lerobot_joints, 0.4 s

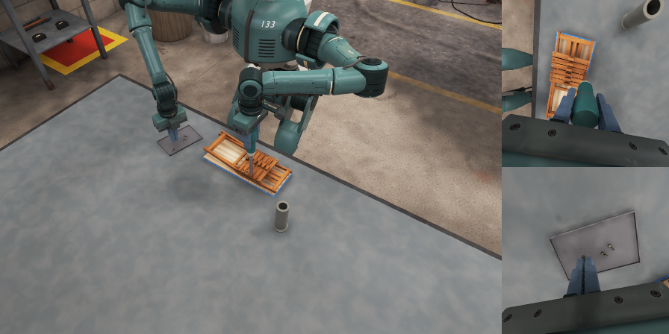R joints 115 16 -145 101 -66 42 172, 443 -132 796, 0 0 -100, -94 34 0, 2. L joints 111 49 -104 109 -77 88 -32, 431 207 965, -1 0 -100, 100 1 -1, 34. Torso joints 333. Base. Camera 1038 621 1704, -53 -37 -76, -57 82 0
{"right_j1.pos": 115.3, "right_j2.pos": 16.2, "right_j3.pos": -145.5, "right_j4.pos": 101.3, "right_j5.pos": -66.4, "right_j6.pos": 41.7, "right_j7.pos": 172.0, "right_grip.pos": 1, "left_j1.pos": 110.8, "left_j2.pos": 48.8, "left_j3.pos": -103.9, "left_j4.pos": 108.6, "left_j5.pos": -76.7, "left_j6.pos": 87.7, "left_j7.pos": -32.0, "left_grip.pos": 31, "t1.pos": 332.9, "forward.pos": 0.0, "left.pos": 0.0, "turn_left.pos": 0.0}

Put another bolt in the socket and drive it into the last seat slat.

{"right_j1.pos": 115.7, "right_j2.pos": 16.4, "right_j3.pos": -145.2, "right_j4.pos": 101.5, "right_j5.pos": -66.1, "right_j6.pos": 42.1, "right_j7.pos": 171.9, "right_grip.pos": 0, "left_j1.pos": 112.0, "left_j2.pos": 48.8, "left_j3.pos": -105.4, "left_j4.pos": 108.8, "left_j5.pos": -76.2, "left_j6.pos": 86.7, "left_j7.pos": -32.3, "left_grip.pos": 0, "t1.pos": 333.1, "forward.pos": 0.1, "left.pos": 0.1, "turn_left.pos": 0.0}
